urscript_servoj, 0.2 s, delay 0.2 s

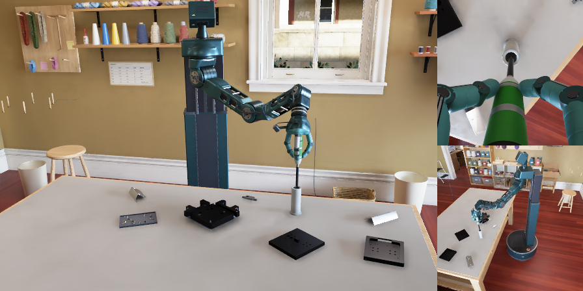R joints -45 62 59 -34 -96 -131, 550 376 1011, 2 1 -100, -96 28 -1, 24, tips 0 -22 150, 17 10 150, -17 10 150. Torso joints 629. Base. Camera 2075 70 1548, -95 0 -30, 1 100 -3
servoj([-0.7780, 1.0811, 1.0378, -0.6016, -1.6827, -2.2821])
rq_move(213)
set_thumb([0.000, -0.022, 0.150])
set_index([0.017, 0.010, 0.150])
set_middle([-0.017, 0.010, 0.150])
set_torso([0.629])
set_base([0.000, 0.000, 0.0000])

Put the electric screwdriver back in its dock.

servoj([-0.7788, 1.0173, 1.0385, -0.6039, -1.6239, -2.2441])
rq_move(238)
set_thumb([-0.001, -0.002, 0.139])
set_index([-0.008, 0.001, 0.136])
set_middle([0.010, -0.009, 0.130])
set_base([0.000, 0.000, 0.0003])
